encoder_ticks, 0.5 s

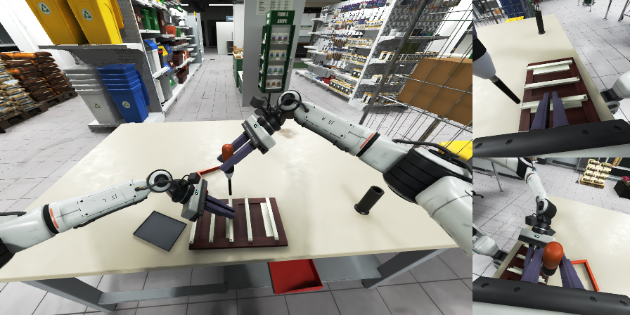R joints 80 25 -70 66 -61 76 -63, 545 9 210, -13 75 -65, 98 18 1, 35. L joints 64 37 -83 90 -71 46 -58, 473 -8 41, -1 -76 -65, -100 3 -1, 8. Torso joints 311. Base. Head -4 38. Camera 155 -6 533, 79 -5 -61, -7 -100 0
2957,2330,1246,2804,1350,2909,1328,35,2773,2469,1106,3069,1242,2575,1390,8,311,0,0,2048,2003,2480

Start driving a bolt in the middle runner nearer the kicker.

2975,2328,1251,2800,1356,2923,1341,25,2773,2466,1097,3062,1234,2580,1395,9,310,0,0,2048,2003,2480
